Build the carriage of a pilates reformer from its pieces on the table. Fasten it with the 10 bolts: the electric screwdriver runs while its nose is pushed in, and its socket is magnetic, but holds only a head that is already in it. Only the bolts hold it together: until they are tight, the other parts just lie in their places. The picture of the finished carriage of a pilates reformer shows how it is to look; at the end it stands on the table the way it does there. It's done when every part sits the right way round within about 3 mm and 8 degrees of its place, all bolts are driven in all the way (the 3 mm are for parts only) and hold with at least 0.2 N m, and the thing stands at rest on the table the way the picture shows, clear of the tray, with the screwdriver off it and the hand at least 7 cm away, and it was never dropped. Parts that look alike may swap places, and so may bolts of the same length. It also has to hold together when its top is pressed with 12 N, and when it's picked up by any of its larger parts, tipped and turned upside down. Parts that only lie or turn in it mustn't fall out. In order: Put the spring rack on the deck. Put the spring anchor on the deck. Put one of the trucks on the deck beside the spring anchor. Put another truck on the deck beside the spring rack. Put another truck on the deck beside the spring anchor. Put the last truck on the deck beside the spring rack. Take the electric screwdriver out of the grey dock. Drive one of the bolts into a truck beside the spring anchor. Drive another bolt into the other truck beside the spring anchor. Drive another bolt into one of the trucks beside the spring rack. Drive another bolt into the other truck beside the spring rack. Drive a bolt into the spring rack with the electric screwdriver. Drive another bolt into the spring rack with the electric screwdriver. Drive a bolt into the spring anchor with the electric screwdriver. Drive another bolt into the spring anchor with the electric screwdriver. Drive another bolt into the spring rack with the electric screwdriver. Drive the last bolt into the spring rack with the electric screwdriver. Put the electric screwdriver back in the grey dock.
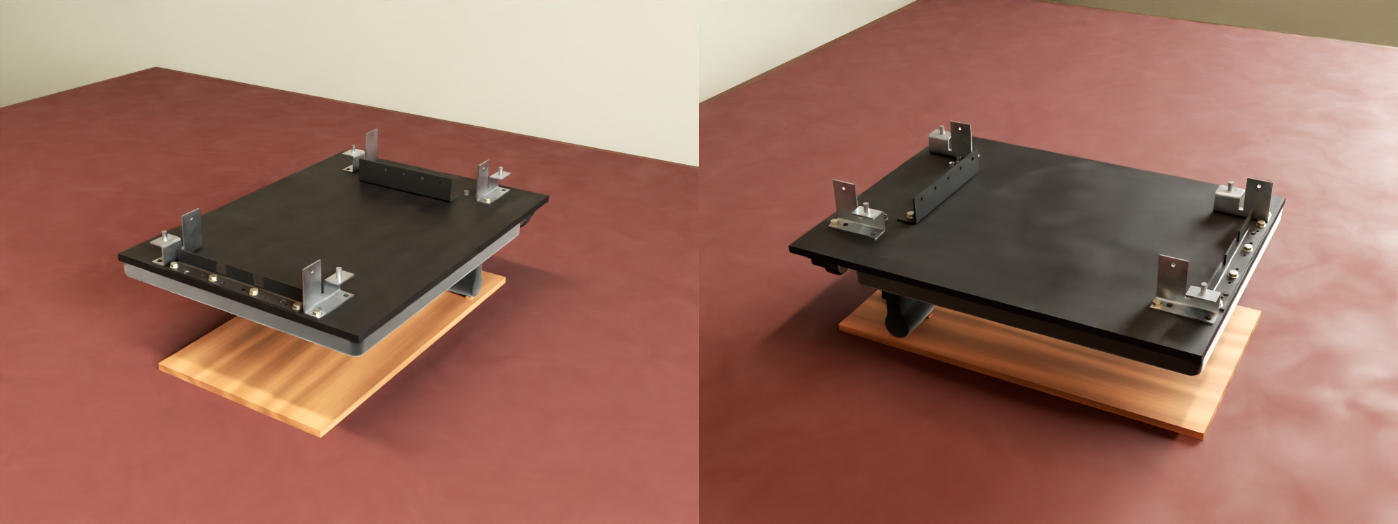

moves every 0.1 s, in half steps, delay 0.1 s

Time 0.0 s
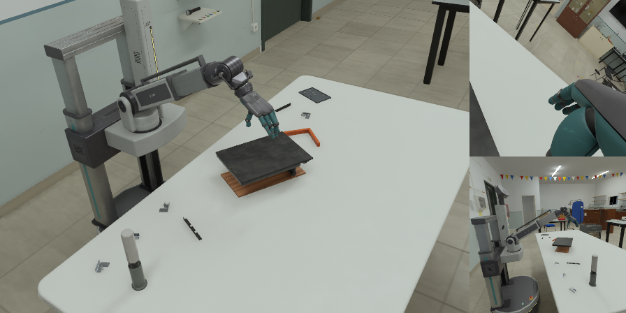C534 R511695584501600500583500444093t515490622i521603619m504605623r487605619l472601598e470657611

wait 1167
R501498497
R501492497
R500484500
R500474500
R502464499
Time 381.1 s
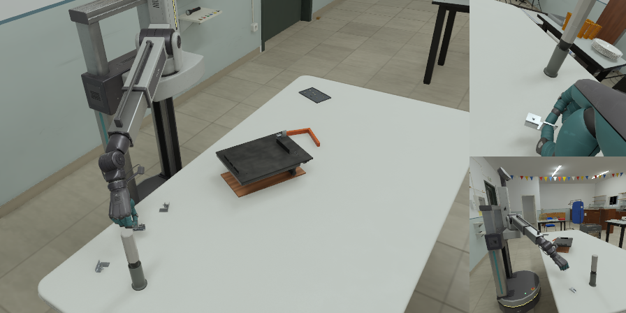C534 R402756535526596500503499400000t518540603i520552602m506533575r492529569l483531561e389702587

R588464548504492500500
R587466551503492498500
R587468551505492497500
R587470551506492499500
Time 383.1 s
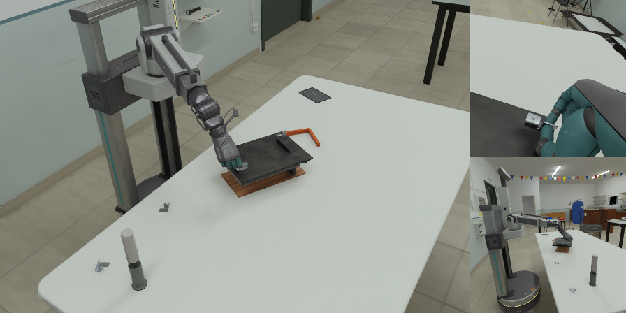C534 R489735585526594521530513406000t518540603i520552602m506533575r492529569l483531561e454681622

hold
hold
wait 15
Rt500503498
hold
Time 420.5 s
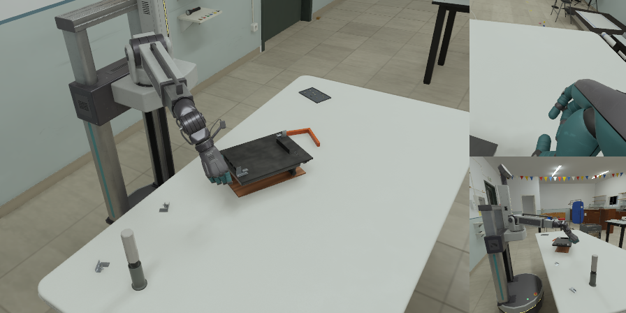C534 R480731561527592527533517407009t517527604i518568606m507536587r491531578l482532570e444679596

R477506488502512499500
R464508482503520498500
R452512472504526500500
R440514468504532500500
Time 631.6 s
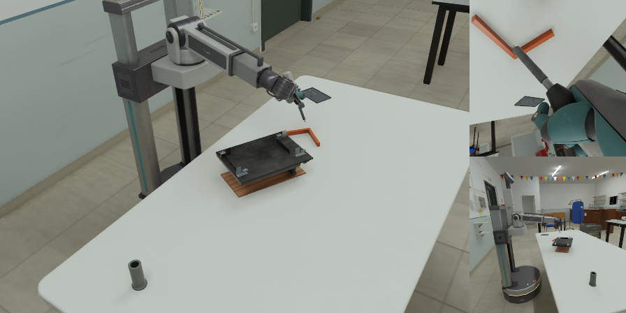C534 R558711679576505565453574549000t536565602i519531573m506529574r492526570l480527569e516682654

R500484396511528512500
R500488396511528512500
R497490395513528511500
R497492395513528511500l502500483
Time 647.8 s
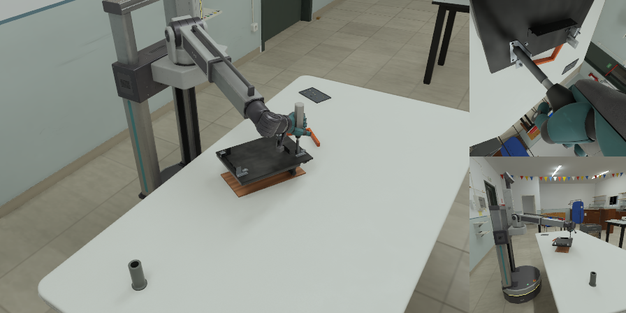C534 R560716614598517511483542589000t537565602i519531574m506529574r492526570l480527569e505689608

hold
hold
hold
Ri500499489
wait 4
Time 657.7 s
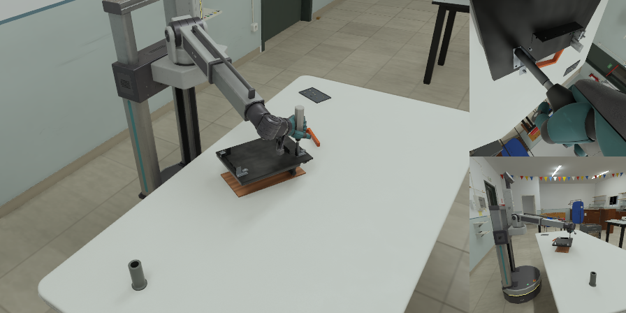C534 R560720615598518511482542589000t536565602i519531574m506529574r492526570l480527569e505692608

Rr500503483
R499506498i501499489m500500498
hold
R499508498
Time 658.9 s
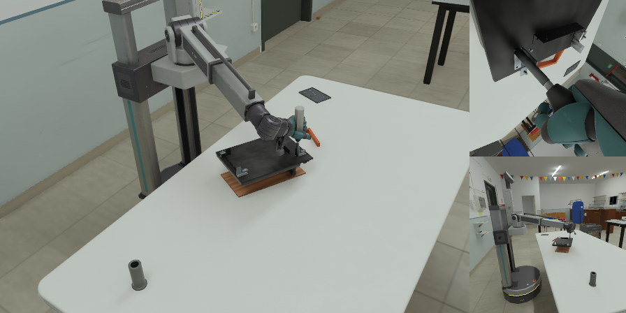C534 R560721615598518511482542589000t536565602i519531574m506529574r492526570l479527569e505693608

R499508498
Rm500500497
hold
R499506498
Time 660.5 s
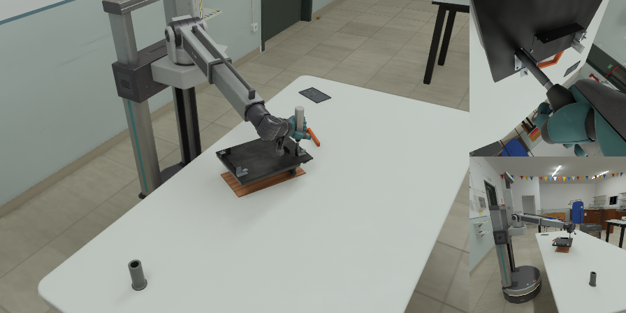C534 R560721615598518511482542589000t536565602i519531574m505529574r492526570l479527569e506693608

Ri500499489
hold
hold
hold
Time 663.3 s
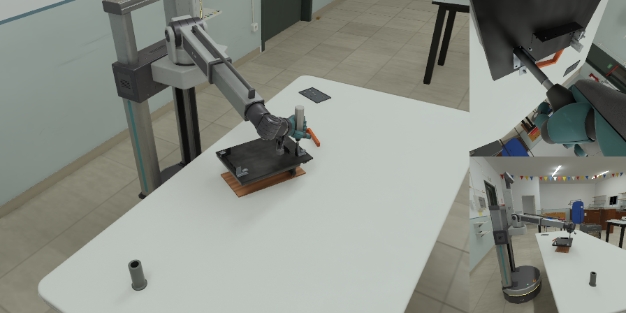C534 R560720615598518511482542589000t536565602i519531574m505529574r492526570l479527569e505692608

R499492498
R500490500
hold
hold
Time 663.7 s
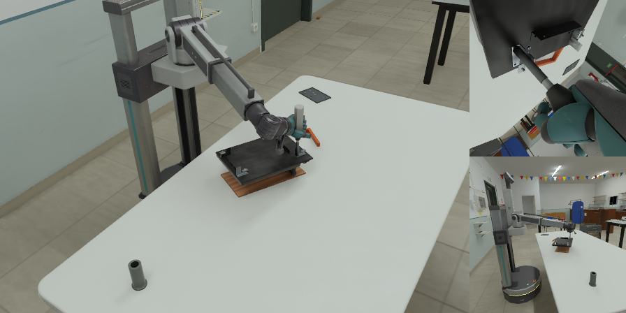C534 R560719615598517511483541589000t537565602i519531574m505529574r492526570l480527569e505691608

hold
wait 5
R502498499
R501492497
R502484496i500499489m501500498
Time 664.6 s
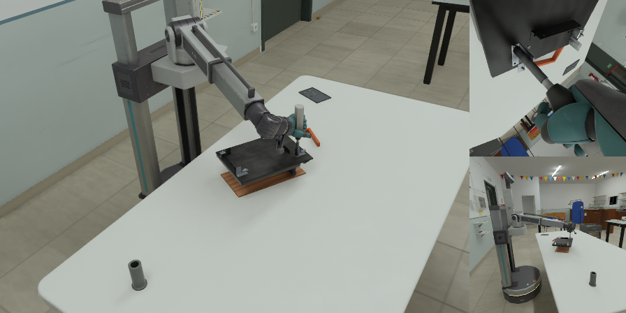C534 R560718615598517511483542589000t537565602i519531574m505529574r492526570l480527569e505691608

R502476496l503501484
R501466495
R497454490m500500498
R486456480
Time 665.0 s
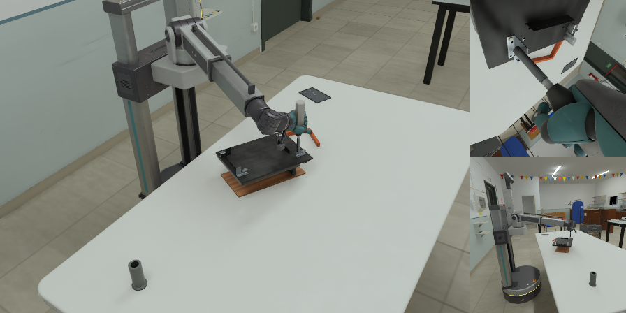C534 R560713613598517511483542589000t537565602i519532574m506529574r492526570l480527569e505687608

R475470464
R473484458
R478494466t497507496
R487496482
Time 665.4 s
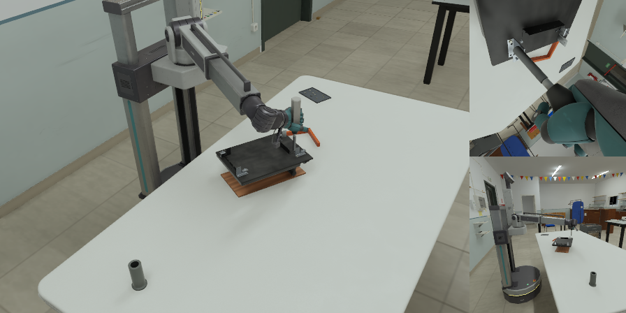C534 R555707606598517511482542589000t537565602i519531574m506529574r492526570l480527569e502681602

R495498491
hold
Rm499500498
Rl503500483
Rr499503483
R500498500
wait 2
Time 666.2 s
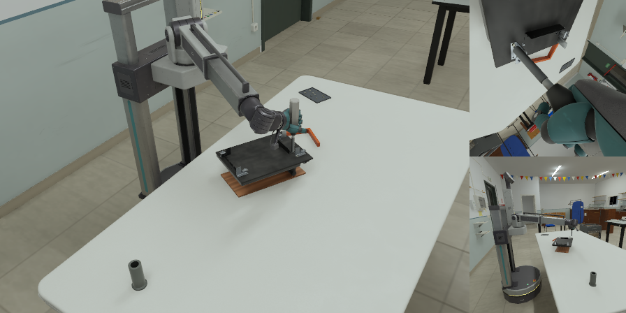C534 R554707605598517511483542589000t537566601i519531574m505528574r492526570l480527569e500681599

hold
Rm501500498r500503483
hold
hold
hold
Rt498507496i501499489
hold
hold
hold
hold
hold
hold
Rm500500497
hold
hold
Rt498507495
Rm499499498
hold
Rr500503483
hold
hold
hold
Rt497506497m500500498
hold
Rm501500498
hold
hold
Ri500499489
hold
hold
hold
hold
hold
Rm500501497
hold
hold
hold
Rm500500498
hold
hold
hold
hold
hold
Rm500499498
hold
hold
hold
Rt498507496i501498489
hold
hold
hold
hold
hold
hold
hold
hold
Ri500499489
hold
hold
Rm500500498
hold
hold
hold
Rr501503482
hold
hold
hold
hold
hold
Rr500503483
hold
hold
hold
hold
hold
Rm499501497
hold
Ri500498489r499503482
hold
Rm500500498
hold
Rm501500498
hold
hold
Rm500499498
Rr500503483
Rt497506496
hold
hold
Ri501499489
hold
hold
hold
hold
hold
hold
hold
hold
hold
hold
hold
Rt498506497r501503482
hold
hold
hold
hold
hold
Ri500499489r500503483
Rm501500497
hold
hold
hold
hold
Rm500500498
hold
hold
Rt497507496r499503482
hold
Rm499500498
hold
hold
Rl502500484
hold
hold
hold
Rm501500498r500503483l503500483
Rt498507496
hold
Ri501499489
hold
hold
Rl503501483
hold
hold
hold
hold
hold
Rm500500498
hold
hold
Rr500503483
hold
Rm499500498
hold
Ri500499489
hold
hold
hold
Rm501500497
hold
Rl503500483
Rt498507495
hold
hold
hold
hold
hold
Ri501499489
hold
Rm500499498
Rt497506497
hold
hold
Rm500500498
hold
Ri500499489
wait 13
Rm500501498
hold
hold
hold
Ri501499489
hold
Rm500500498
hold
hold
Rm500499497
hold
Rt498507496
hold
hold
hold
Rm500500498
hold
hold
Ri500499489
hold
hold
hold
hold
hold
hold
hold
hold
R500498504498498501500
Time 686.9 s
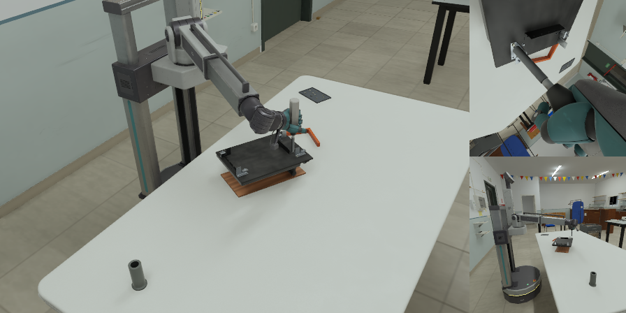C534 R554707605598517511483542589000t537565602i519531573m505529574r492526570l480527569e500681599

R504498514493496500500
R507496528489494497500
R512494541484490496500
R516492555478486494500
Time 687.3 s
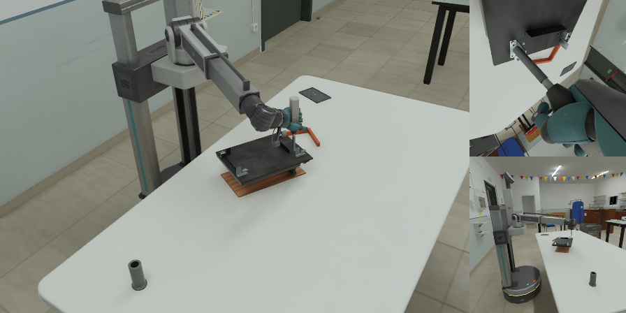C534 R555707609598515514481547586000t537565602i519531573m505529574r492526570l480527569e501681602

R517490569473482493500
R514492575470480492500
R514496575469480490500l504500483
R511500575471478489500
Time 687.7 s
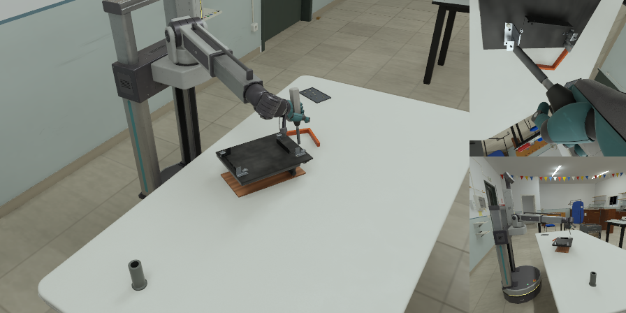C534 R558705624597512523475565572000t537565602i519531573m505529574r492526570l480527569e505677615

R506504575472476491500
R504508574473476493500
R504508574474476492500l503500483
R502510571474476492500
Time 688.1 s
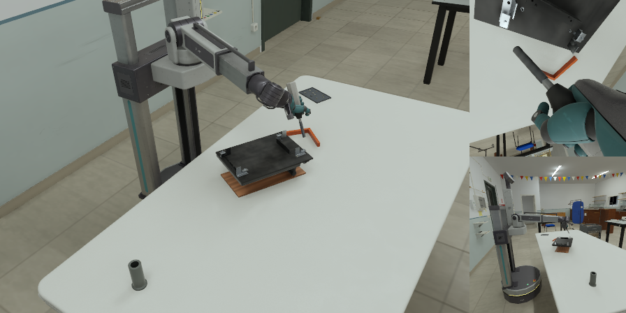C534 R559707641593511536471581551000t537565602i519531573m505529574r492526569l480527569e507675630

R499514570473476493500
R497516566474474492500i501499490
R498516564474472492500
R496518560474474492500t497506496
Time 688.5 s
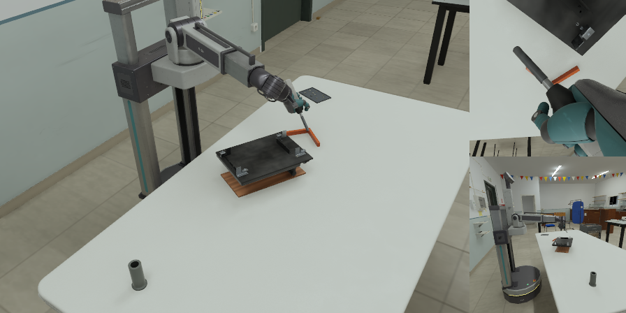C534 R559710656585512551470591529000t537565602i519531574m505529574r492526569l480527569e508675644

R495520559475474493500
R494520557475472493500
R493520552477470492500
R491520549477470492500t497506497
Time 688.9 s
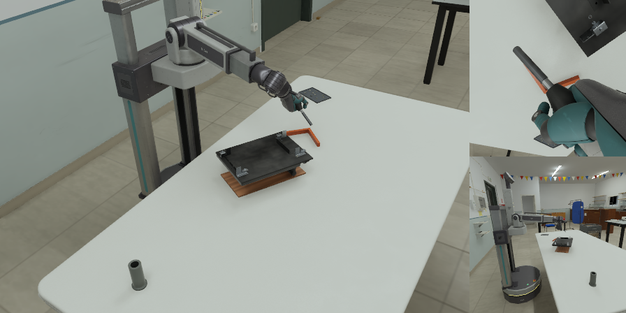C534 R557715669575517564473596506000t536566601i519531574m505529574r492526569l480527569e509676656

R490520547478472494500r501503482
R491520544478472494500
R493522543478470494500
R491522540478470494500
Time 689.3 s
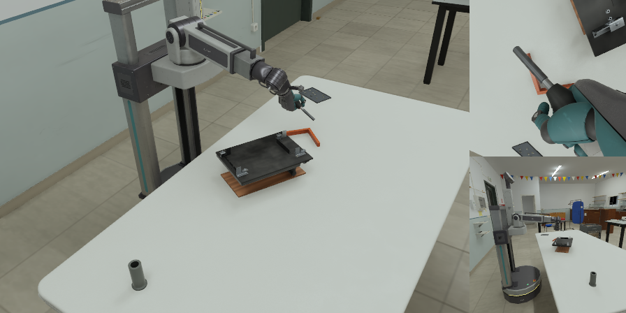C534 R555720680561523575481597486000t536565602i519531574m505529574r492526569l480527569e510678666

R490522536478468494500
R490522531478468494500r500503482
R492522530480468493500
R491520528480470493500i500499490
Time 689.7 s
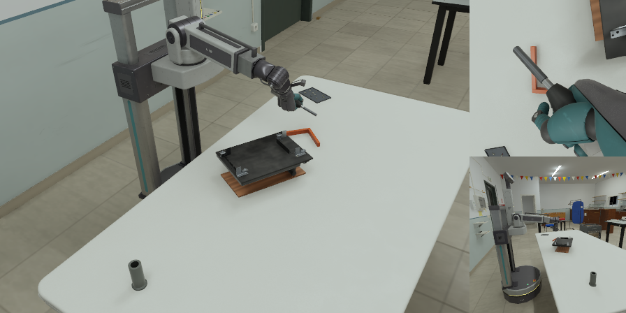C534 R553725688544533583492594467000t536565602i519531574m505529574r492526569l480527569e511680673

R493520527481470495500
R495520524481468495500
R496520521481468495500m501499498
R495518519481468495500
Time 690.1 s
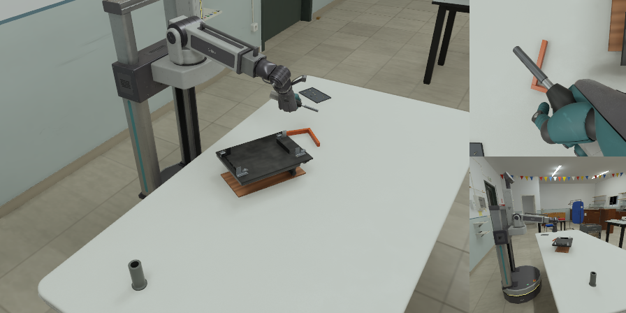C534 R550730694527542587507589455000t536565602i519531574m505529574r492526569l480527569e513681680

R497516518481468495500t498506496l503500484
R500516516481466495500
R501516513483466494500m500500498
R502516511484466496500
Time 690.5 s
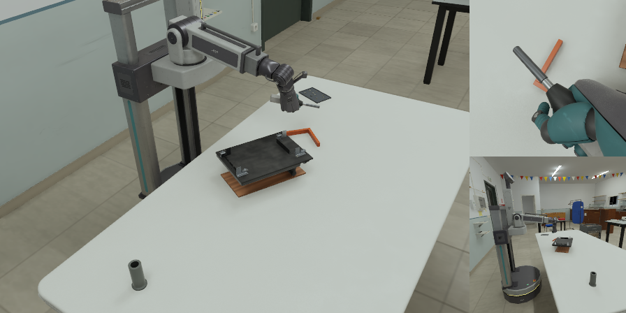C534 R549735698508553585523582447000t536565601i519531574m506528574r492526569l479527569e516682685

R503516510484468496500
R506514510484468496500
R508512509484466496500
R509510508483466494500r499503482
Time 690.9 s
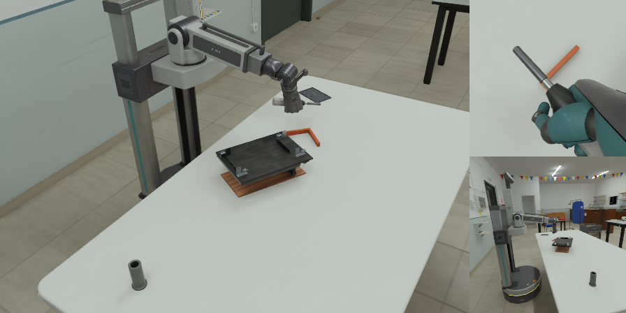C534 R549739701490562578540574446000t536565601i519531574m506529574r492526569l479527569e520684689

R511510507483466494500
R511508507484466496500m499500498
R514508508484466496500
R518506508484466496500
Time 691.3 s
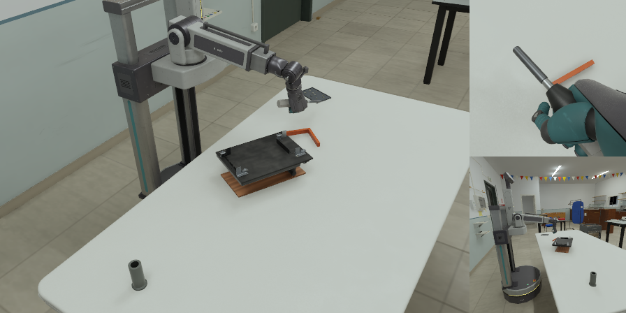C534 R551742702474571565556566450000t536565601i519531574m505529574r491526569l479527569e524684693

R521506509485466495500
R520506507485466495500r500503483
R521504509485466495500
R524502509484466496500m501500498
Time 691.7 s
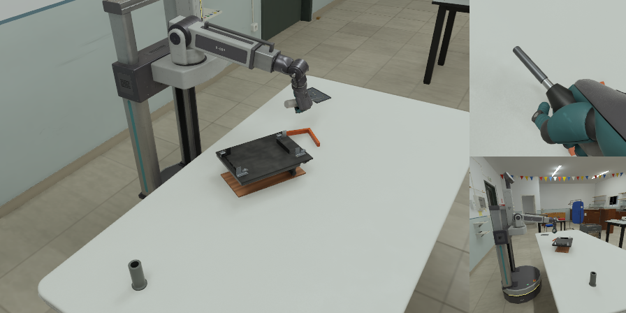C534 R555744704462578549570559460000t536565601i519531574m505529574r491526569l479527569e530685698

R525502511485466497500i501499490
R527502510486466496500l503501484
R528502512486464496500
R529500514486464496500
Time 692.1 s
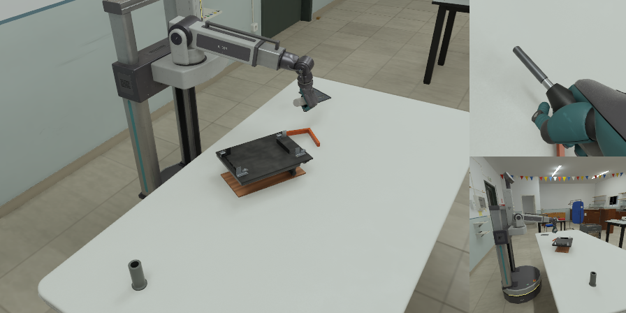C534 R560745705453583529580554473000t536565601i519531574m506529574r492526569l479527569e537684704

R531500517486466496500
R533500518486466496500t498507496
R534498519486466496500
R534498522487464498500r501503482
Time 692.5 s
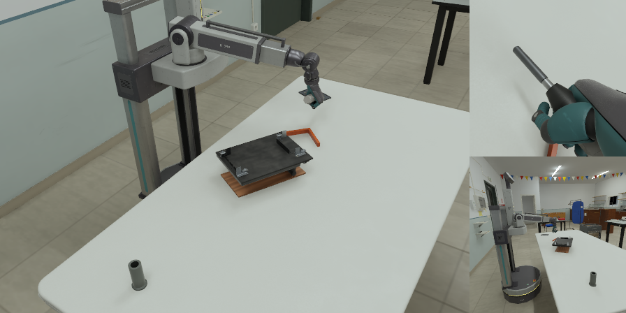C534 R567746709450586508586551490000t536566601i519531574m506529574r492526569l479527569e543684711

R534498522489464497500
R536498523488466495500
R536496526488466495500
R535496528487464498500
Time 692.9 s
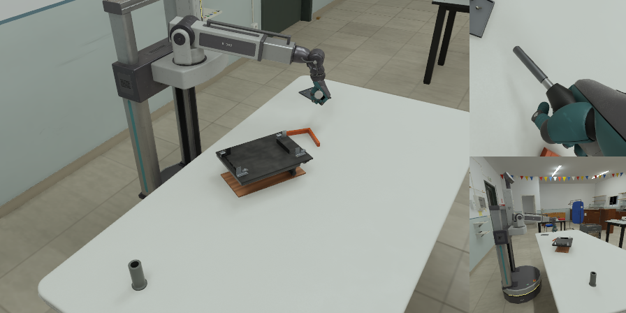C534 R574746713452587487587549508000t537565602i519531574m506529574r492526569l480527569e550684719

R537496532487464498500
R539496535487464498500
R537496536489466497500m499501498r500503483
R535496537489466497500
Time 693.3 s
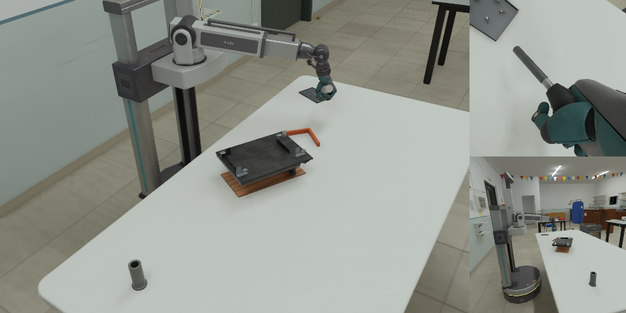C534 R583745720459585466582550526000t537565602i519531574m506529574r492526569l480527569e557684728

R536496542487464498500
R537496543487464498500m500500498
R536498546488466500500
R533498550488466500500
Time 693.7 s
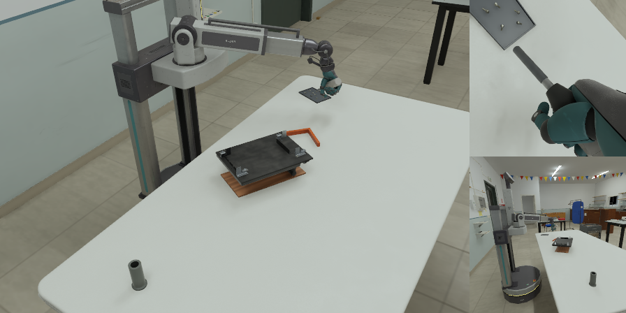C534 R591745728470581449574553542000t537565602i519531574m505529574r492526569l479527569e562685739

R533498553488464500500
R531498554488464500500
R529500555488464500500
R528500556488464500500m501499498
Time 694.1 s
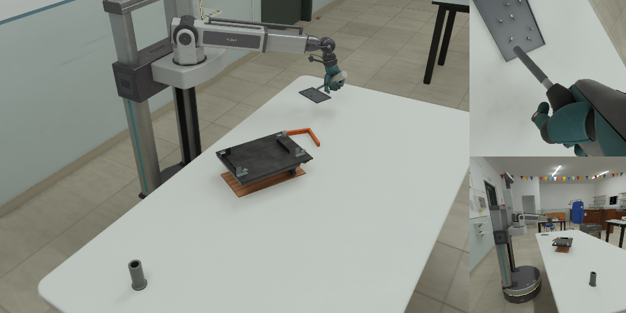C534 R598745739485575436560559554000t537565602i519531574m505529574r492526569l479527569e567686752

R525500559488466500500r499503482
R523502563488466500500
R519504565488464500500
R519504565489464502500
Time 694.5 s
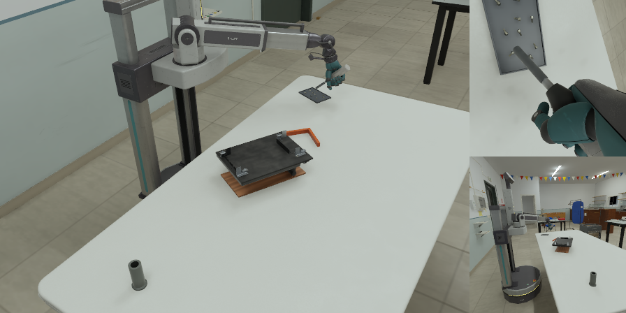C534 R604745752503568427545565562000t537565602i519531574m506529574r491526569l479527569e569688766

R519504565489466502500
R517504566489466502500i500499490m500500498
R514506568488464503500
R509506555489470502500r500503483
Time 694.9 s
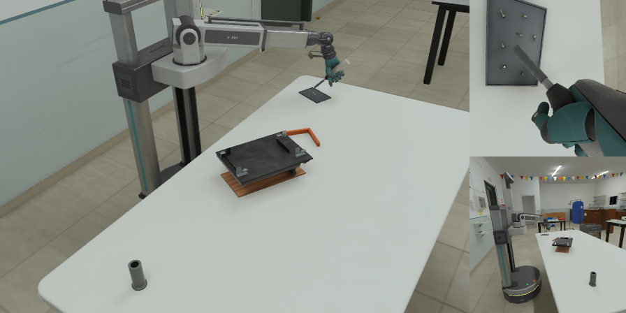C534 R609747767521561424527572564000t537565602i519531574m506529574r491526569l479527569e570690779

R504504528
hold
R501498497
hold
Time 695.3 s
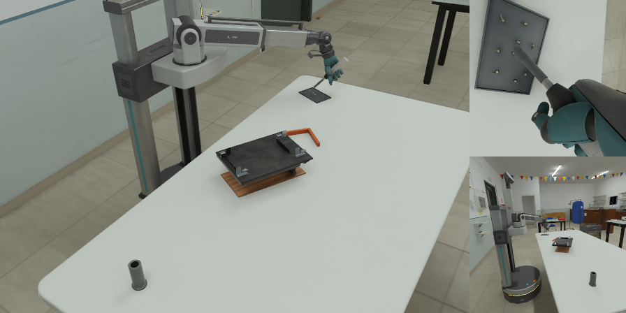C534 R610748772529558423520574564000t537565602i519531574m506529574r492526569l479527569e570692787

R499496498503500501500
hold
Rm499500498
hold
R501502513500492500500
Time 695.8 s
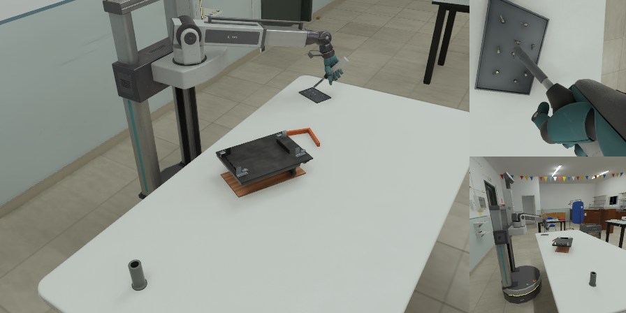C534 R610747772529558424520574564000t537565602i519531574m505529574r492526569l479527569e570692786

R501508541494480501500
R500514564489470502500
R501516573488466503500t497507496
R501516569488466503500m501500498
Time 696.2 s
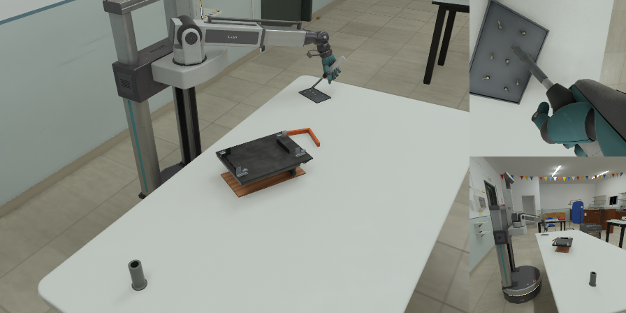C534 R611750782540554426510578562000t537565602i519531574m505529574r492526569l479527569e569694793

R499512558490470503500
R499508547492478502500
R498506533497484502500
R499504519498490501500
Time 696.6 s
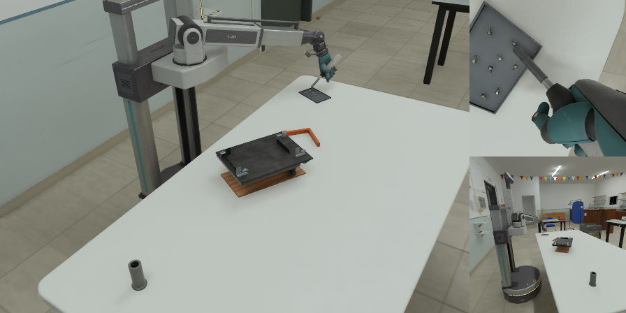C534 R611752795553548431497583555000t536565602i519531574m506529574r492526569l479527569e566698805

Rr501503482
R501498502
hold
hold
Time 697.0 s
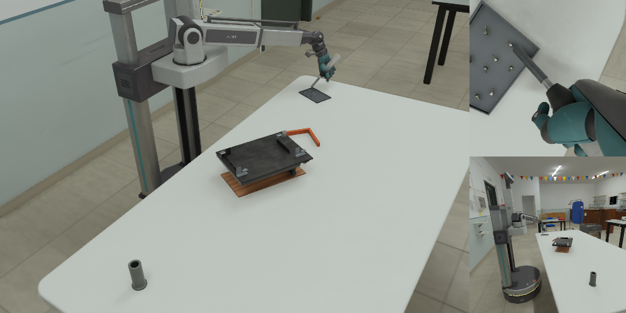C534 R611753797555548432495584554000t536565602i519531573m506529574r492526569l479527569e566699807

hold
hold
hold
Ri501499490r500503483
hold
hold
Rm500500498
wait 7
Rr499503482
hold
hold
hold
hold
Rt498507496
Rm499500498
Rr500503483
hold
hold
Rm500500498
hold
Rm501500498
Rl503500483
Ri500499490
hold
hold
hold
hold
Rr501503482
hold
hold
hold
hold
hold
hold
Rr500503483
hold
Rm500499498
hold
hold
Ri501499490l504501484
Rm500500498
hold
hold
hold
hold
Rr499503482l503500484
hold
hold
hold
hold
hold
hold
Ri500499490r500503483
hold
Rm500501498
hold
hold
Rm500500498
hold
hold
hold
Rl503500484
hold
hold
Rm500499498
hold
Rr501503482
Ri501499490
hold
hold
hold
hold
Rl503501484
Rr500503483
hold
hold
Rt497507496
Ri500499490
hold
hold
Rm501500498
hold
hold
Rr499503482
Rm500500498
hold
hold
hold
hold
hold
Ri501499490r500503483
hold
Rm499500498
hold
hold
hold
hold
hold
Rm501500498
hold
Rt498506496
hold
hold
hold
Ri500499490r501503482
hold
hold
hold
Rm500500498
hold
hold
Rr500503483
hold
hold
R498500497501498502500
R495506496501496502500
R494510497503494501500
R494510497503494501500
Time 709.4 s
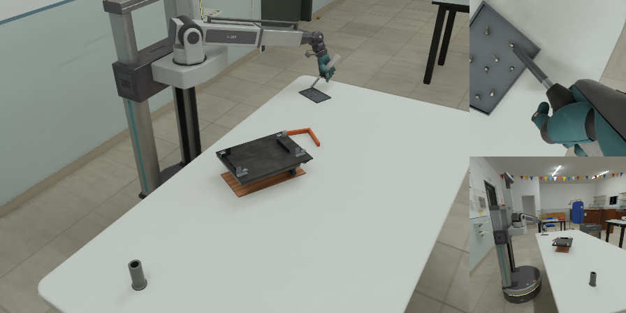C534 R611754796556548433494584554000t537565601i519531573m506529574r492526569l480527569e565700807

R494508497
Rm499500498
R499498498500498500500r499503482
Rt497507497i501499490
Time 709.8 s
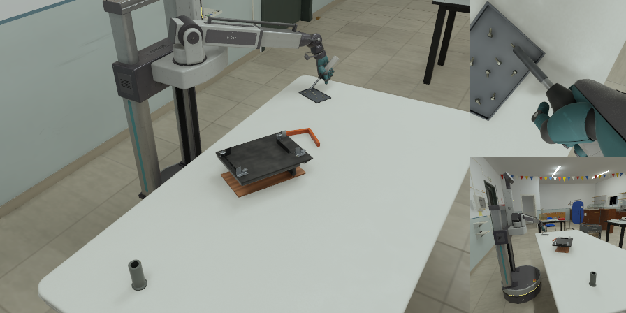C534 R610756796558548434492584554000t537565601i519531573m505529574r492526569l480527569e564701806

R499498498503500501500
Rm500500498
hold
Rm501500498
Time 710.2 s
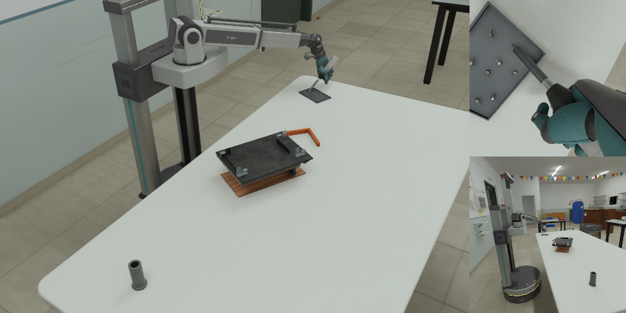C534 R610756796558548435492583555000t536565602i519531574m506529574r492526569l479527569e563701806

Rt497507495
Rr500503483
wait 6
Ri500499490
R501498497
R501500497
R501504497
R499506498t498506496
R499506498
Rr501503482
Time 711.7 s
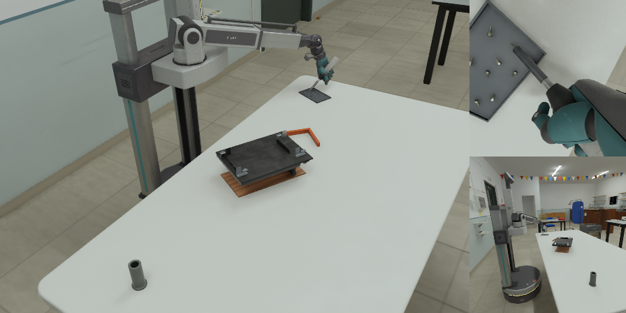C534 R610757796558548435492583555000t536565601i519531573m506529574r492526569l479527569e564702806

hold
hold
hold
hold
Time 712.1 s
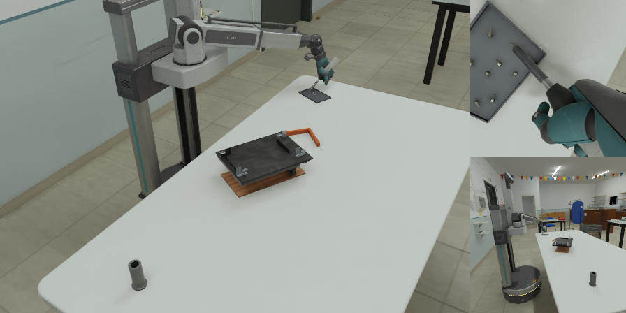C534 R610757796558549435491583554000t536565601i519531573m506529574r492526569l479527569e564702806

Ri501499490
hold
Rr500503482l503500483
Rt498507497
hold
hold
Rm499500498
hold
hold
Rt497508495m500500498
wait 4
Rt498508495m501500498
hold
hold
Rt497508494
